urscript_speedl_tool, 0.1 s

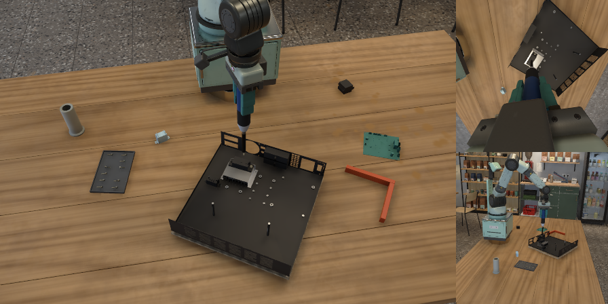R 22 617 664, 0 100 0, 35 0 -94, 32. Camera 892, -2 76 64, 100 2 0

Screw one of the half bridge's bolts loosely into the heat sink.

speedl(in_tool([0.028, 0.006, 0.010, -0.04, 0.07, 1.41]), a=5)
rq_move(255)
